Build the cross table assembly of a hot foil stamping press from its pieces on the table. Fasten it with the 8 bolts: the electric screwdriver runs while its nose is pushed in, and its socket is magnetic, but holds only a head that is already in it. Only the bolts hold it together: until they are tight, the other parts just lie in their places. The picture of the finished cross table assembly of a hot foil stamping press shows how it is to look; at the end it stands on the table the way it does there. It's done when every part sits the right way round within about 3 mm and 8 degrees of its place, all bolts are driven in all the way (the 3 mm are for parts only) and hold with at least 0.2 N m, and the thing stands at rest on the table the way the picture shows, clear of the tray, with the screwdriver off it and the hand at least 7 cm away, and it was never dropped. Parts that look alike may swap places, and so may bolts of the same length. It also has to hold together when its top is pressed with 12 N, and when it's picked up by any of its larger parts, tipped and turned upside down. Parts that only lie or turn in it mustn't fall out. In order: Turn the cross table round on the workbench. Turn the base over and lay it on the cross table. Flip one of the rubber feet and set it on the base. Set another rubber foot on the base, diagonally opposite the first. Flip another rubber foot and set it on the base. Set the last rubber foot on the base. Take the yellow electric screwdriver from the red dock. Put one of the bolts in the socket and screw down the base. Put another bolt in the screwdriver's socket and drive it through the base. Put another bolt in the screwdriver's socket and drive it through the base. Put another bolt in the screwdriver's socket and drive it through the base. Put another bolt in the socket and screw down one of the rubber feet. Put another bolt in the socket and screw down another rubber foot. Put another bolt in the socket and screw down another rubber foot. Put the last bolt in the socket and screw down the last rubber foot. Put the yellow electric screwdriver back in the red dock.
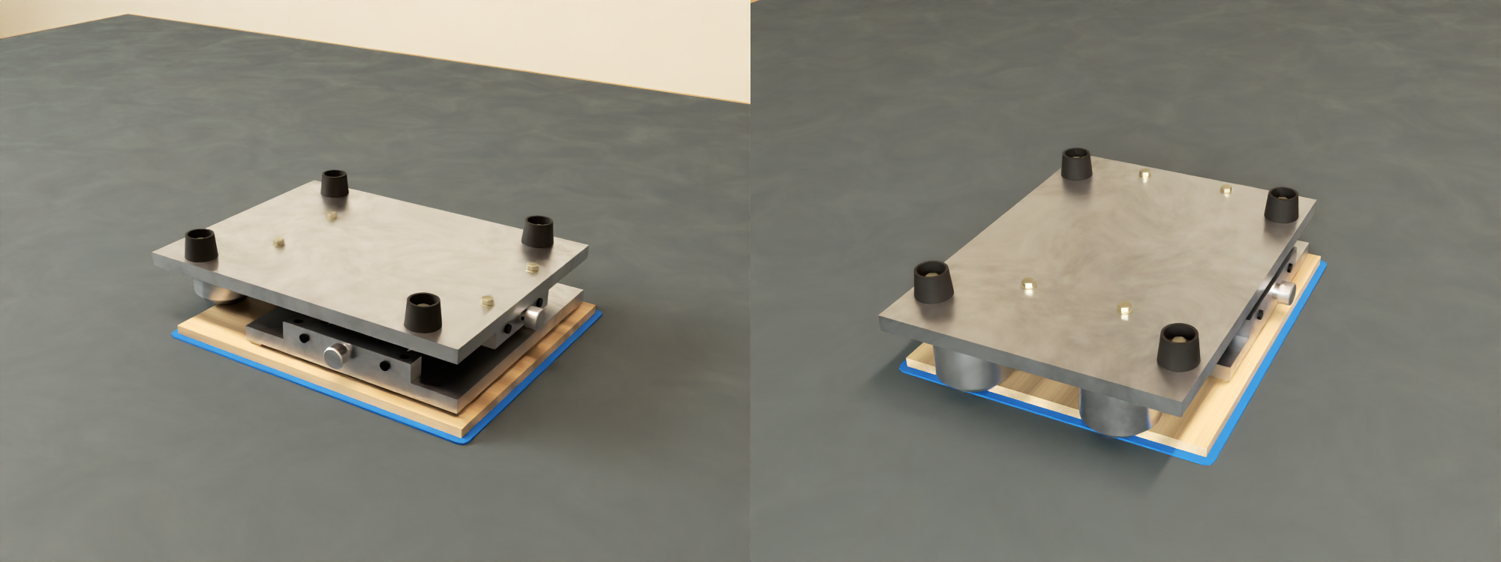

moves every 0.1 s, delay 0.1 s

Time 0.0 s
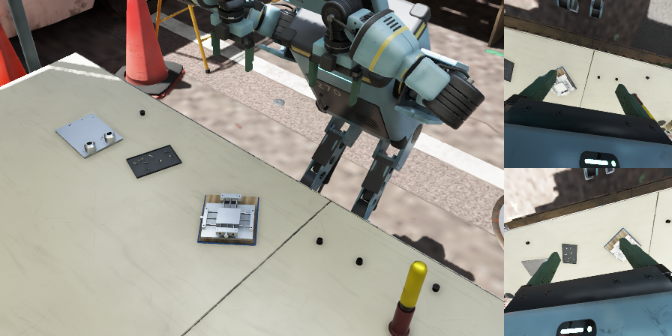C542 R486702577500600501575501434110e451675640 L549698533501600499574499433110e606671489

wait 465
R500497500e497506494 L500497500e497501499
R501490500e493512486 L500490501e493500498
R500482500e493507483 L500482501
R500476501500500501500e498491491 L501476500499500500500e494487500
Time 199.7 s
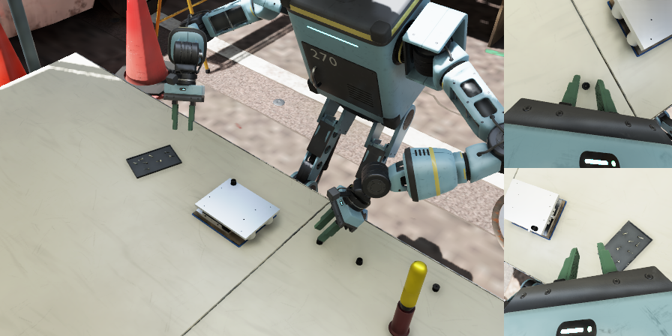C542 R449753566494582443401501511034e453728672 L543778488443582493486499599030e648707492

hold
hold
hold
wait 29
L500504499
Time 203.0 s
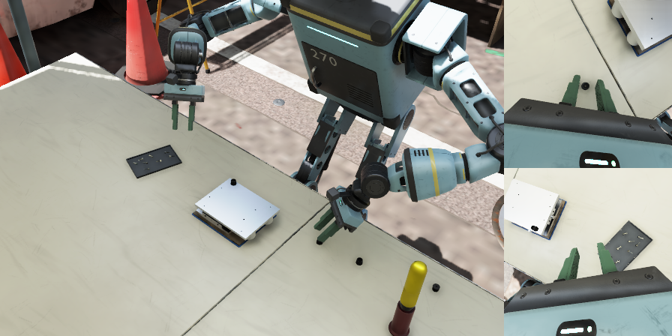C542 R449753566494582443401501511034e453728672 L543778488443582493486499599030e647707492

L500508499
L499512499e495503498
L499515499499500500500
L499512500
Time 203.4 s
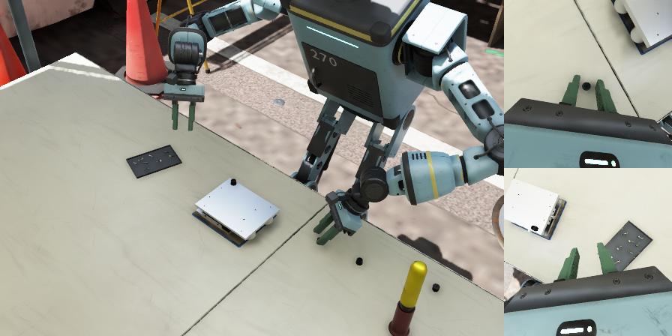C542 R449753566495582443401501511034e453728672 L543782488443582493486500599030e646708492

L499506501
L500503501
hold
hold
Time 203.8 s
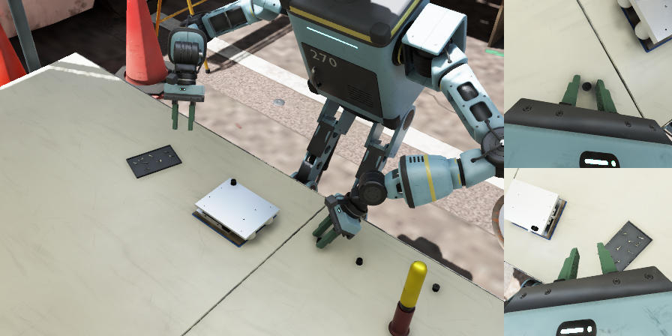C542 R449752566494582443401501511034e453728672 L543785488443582492486500599030e645710492

L500500500500500500481
hold
L500499499
hold
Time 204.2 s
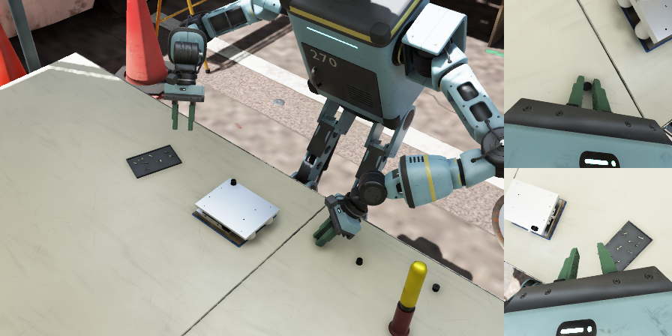C542 R449753566494582443401501511034e453728672 L543785488443582492487500599016e645710492

hold
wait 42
L500498500
L500495501
L498489501
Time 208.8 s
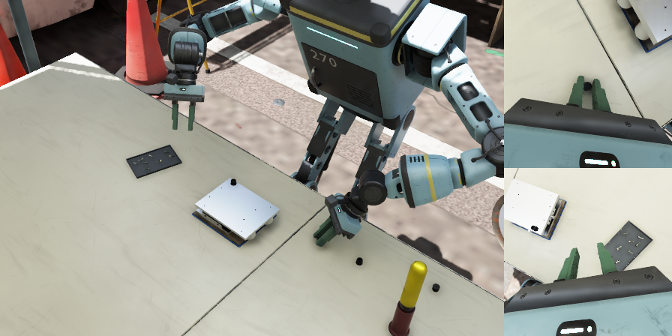C542 R449753566494582443401501511034e453728672 L543784488443582492486500599016e646710492

L494481501
L485477501
L474479501
R500500500 L463483501e467498491
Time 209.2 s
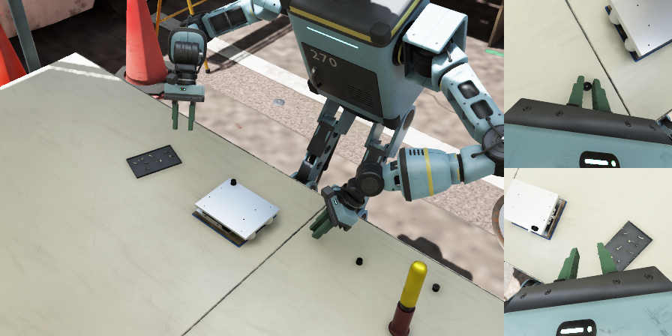C542 R449752566494582443401501511034e453728672 L538776488443581492486500599016e645708491

L454486498
L448487498
L447489500
L449489502
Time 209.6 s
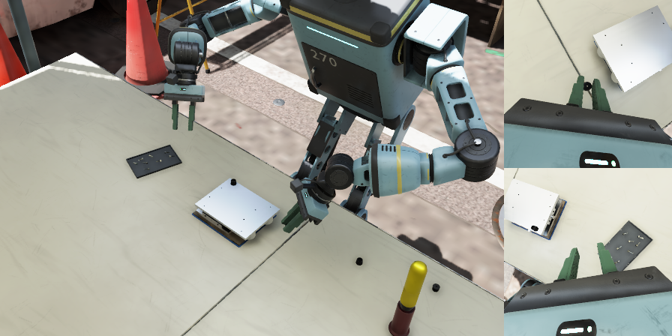C542 R449753566494582443401501511034e453728672 L518770488443582492487500599016e627708487

L449488502
L453491502e455497504
L461497501
L472504501500500500500
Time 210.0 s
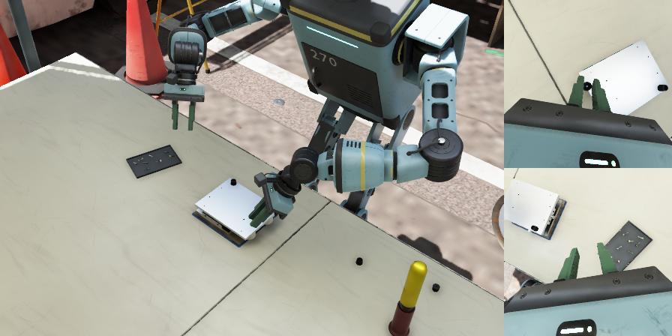C542 R449752566494582443401501511034e453728672 L497766488443582492487500599016e607708488

L484511502
L492512501
L497509500
L499505500
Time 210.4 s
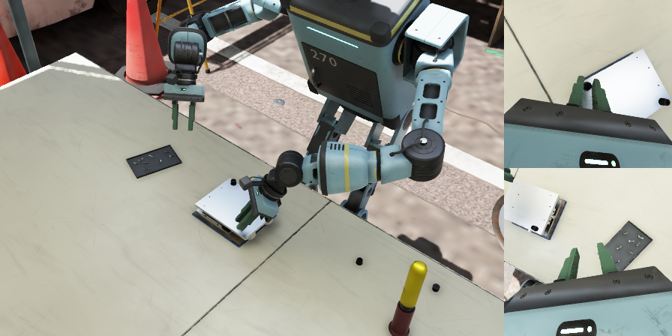C542 R449753566494582443401501511034e453728672 L491770489443582492486500599016e598710490

L500502500
hold
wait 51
L500501500
L500503500
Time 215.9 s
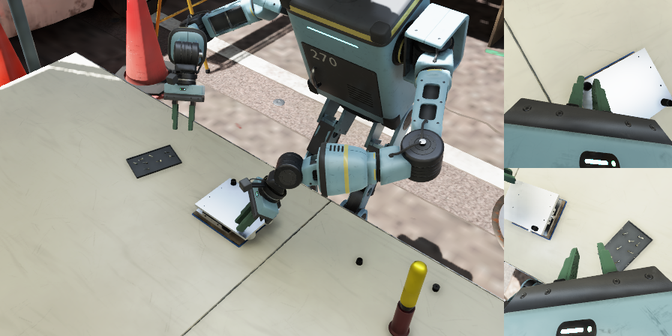C542 R449752566494582443401501511034e453728672 L491771489443582492487500599016e598711490

L500505500
L500506500
L500506500
L500505500
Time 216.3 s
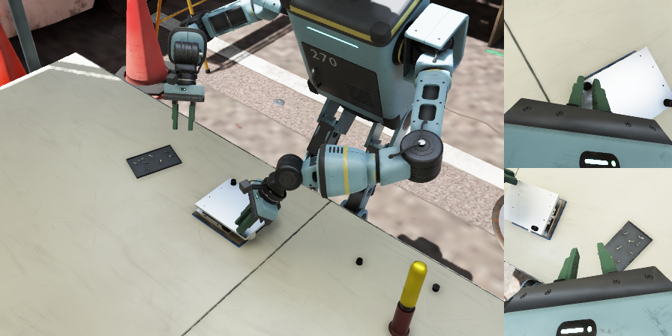C542 R449752566494582443401501511034e453728672 L490773489443582492487500599016e598712491

L499503500
L499502500
hold
hold
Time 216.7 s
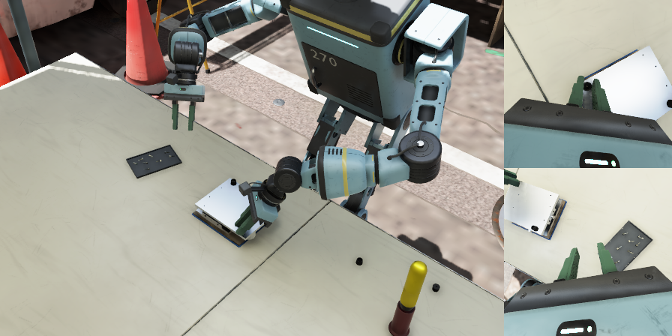C542 R449752566494582443401501511034e453728672 L490774489443582492487500599016e597713491

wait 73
L500501500500500500515
L500501500500500500511
hold
hold
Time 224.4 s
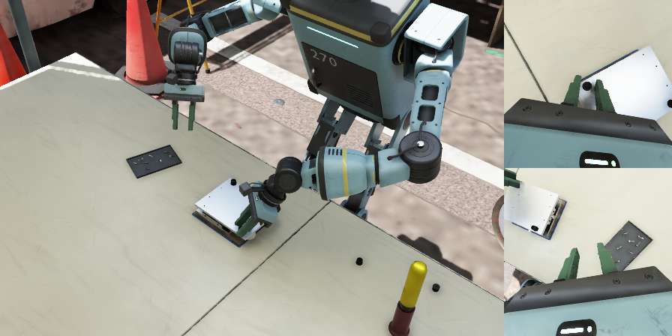C542 R449752566494582443401501511034e453728672 L490774489443582492486500599027e597713491

hold
L500498500
L500495500
L501489500
L502484500500500500503
L508482498500502499500
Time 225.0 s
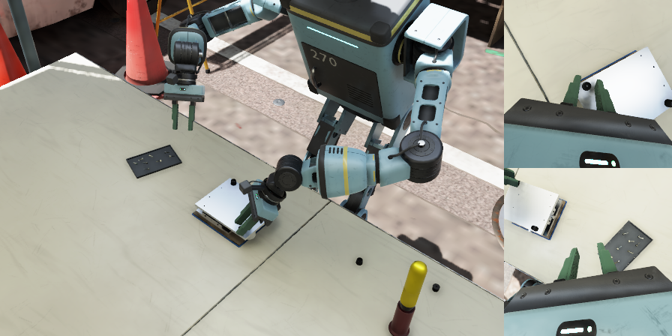C542 R449752566494582443401501511034e453728672 L490772489443582492487500599027e598712490

L517484496500505499500
L528489491500507499500
L538495487500509498500e534489492
L544498485500511497500
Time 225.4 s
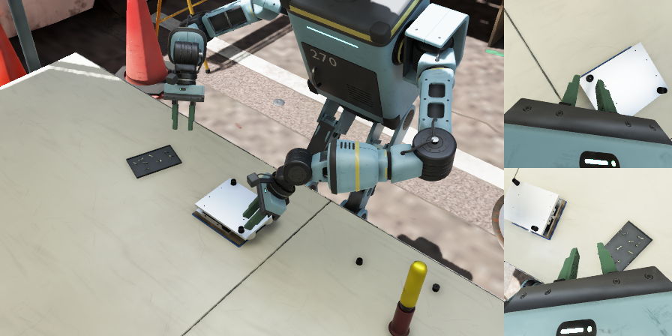C542 R449752566495582443401501511034e453728672 L497766487443582495493501600030e605708488

L547501485500512498500
L548504486500512498500
L548504486500512498500
L547504485500513498500
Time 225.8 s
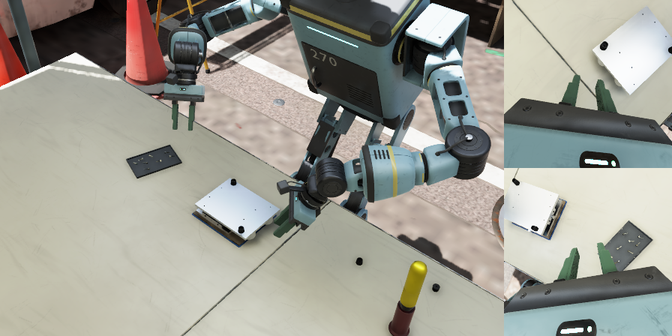C542 R449753566495582443401501511034e453728672 L517766481446584504509501600030e623705486

L548504483501513499500
L549504483501512499500
L549504484500512499500
L548503485500512499500
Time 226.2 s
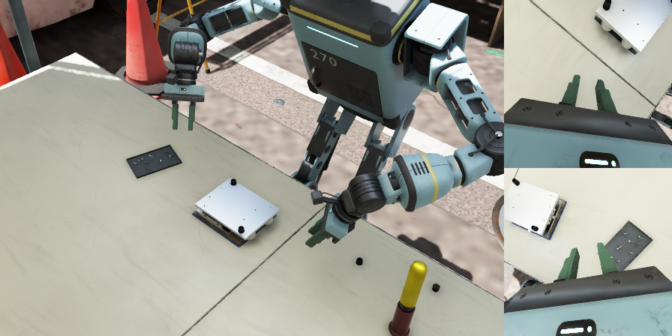C542 R449752566495582443401501511034e453728672 L538767474449585514527500596030e639704489

L548502485501513500500
L547502485501513500500e522493507
L547503485500512500500
L548502485500512500500
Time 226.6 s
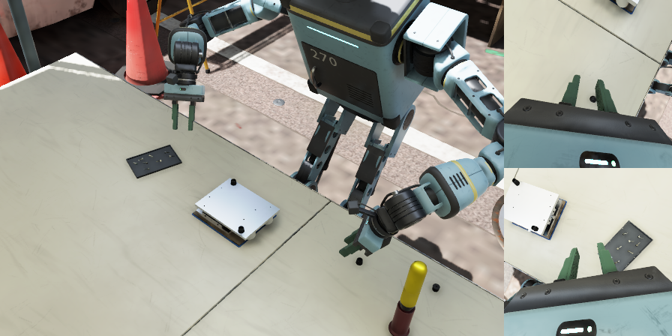C542 R449752566494582443401501511034e453728672 L559768468453585524545499590030e650702492

L550502487501512500500
L550501486501513501500
L550503485501513501500
L549503484501512501500
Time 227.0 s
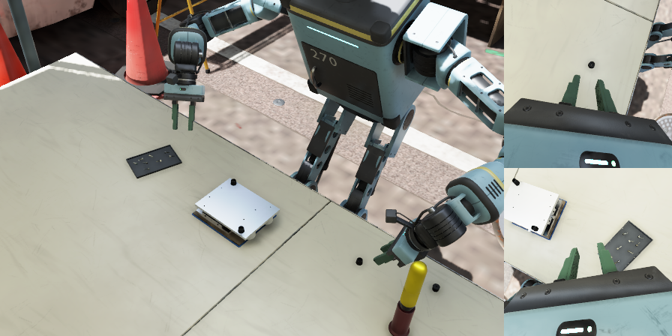C542 R449752566494582443401501511034e453728672 L580769462457584532560499580030e658700496

L548503485502512501500
L545504486502512501500
L539507488501510501500
L530509491501508501500
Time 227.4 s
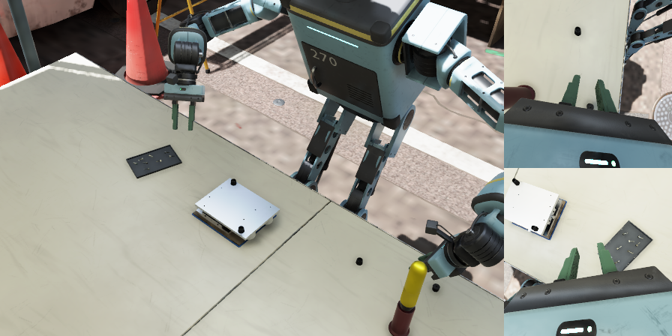C542 R449752566494582443401501511034e453728672 L601770456462583542573499568030e660701497

L522511493501506501500
L512512496
L504511498
L500507499
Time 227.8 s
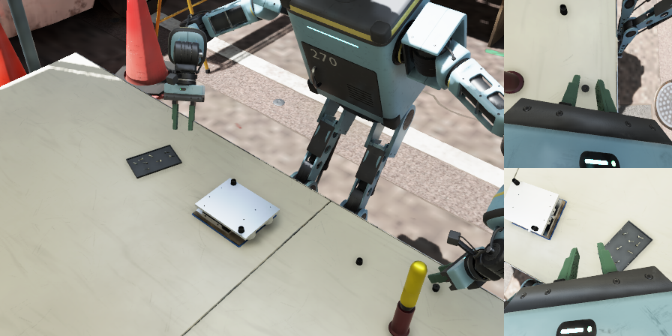C542 R449752566494582443401501511034e453728672 L611775453464581546579500562030e658703496

hold
hold
hold
hold
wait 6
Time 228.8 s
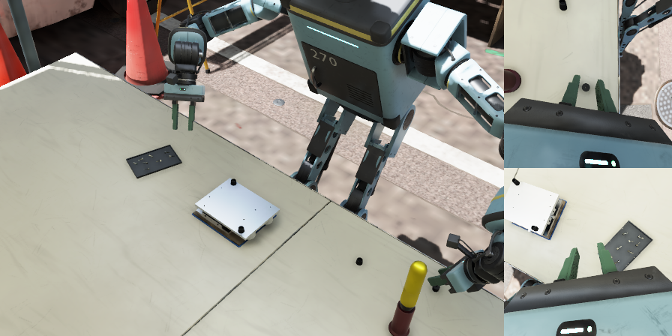C542 R449752566494582443401501511034e453728672 L611776453465582546579500562030e657704496

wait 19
L501502500
L501505500499501500500
L501510500
L501514500
L501514500
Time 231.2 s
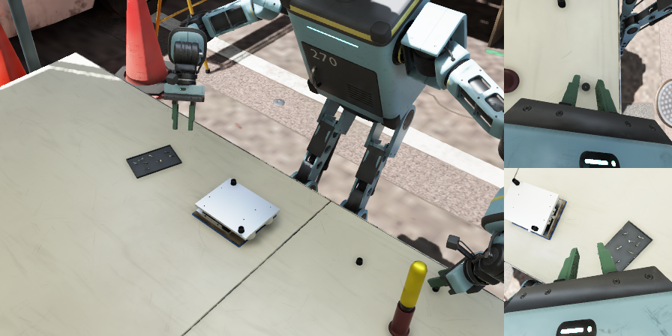C542 R449752566494582443401501511034e453728672 L612779453465582545579500561030e656706495

L501509500
L500505500
hold
hold
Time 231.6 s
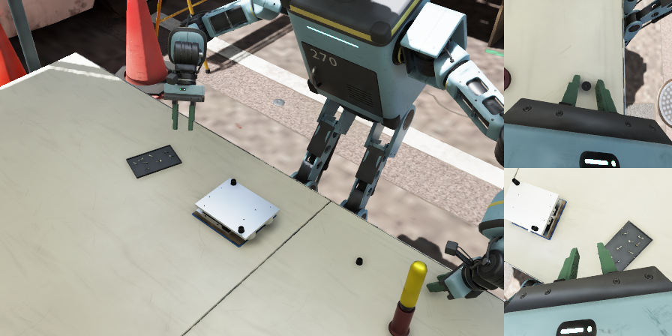C542 R449752566494582443401501511034e453728672 L612783453465582545579500561030e655707495

L500500499500500500481
hold
hold
hold
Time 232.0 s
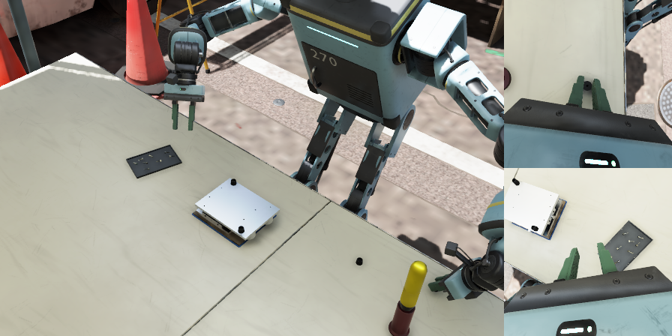C542 R449752566494582443401501511034e453728672 L612783453465582545579500561017e654707495

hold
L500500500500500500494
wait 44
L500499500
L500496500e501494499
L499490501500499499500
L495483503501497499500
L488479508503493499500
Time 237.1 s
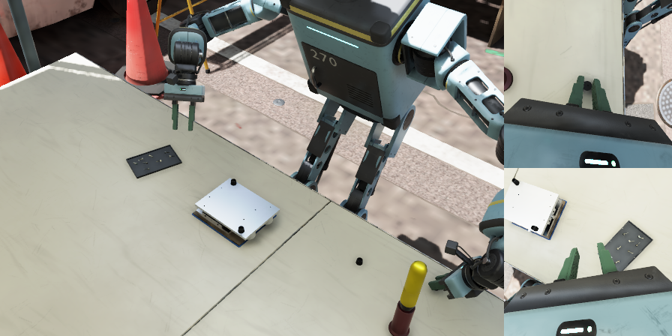C542 R449753566494582443401501511034e453728672 L612781453465582545579500561016e655705495

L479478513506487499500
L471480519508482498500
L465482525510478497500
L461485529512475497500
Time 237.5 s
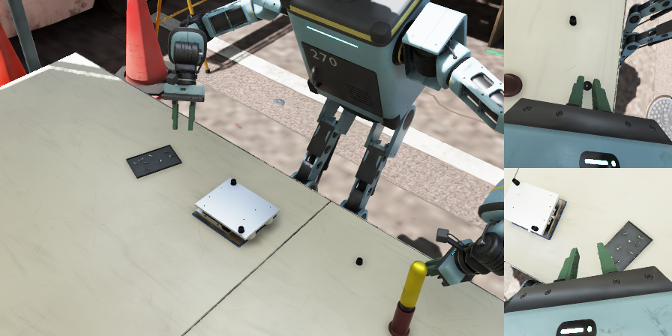C542 R449752566494582443401501511034e453728672 L603772458459580544567493574016e661701497

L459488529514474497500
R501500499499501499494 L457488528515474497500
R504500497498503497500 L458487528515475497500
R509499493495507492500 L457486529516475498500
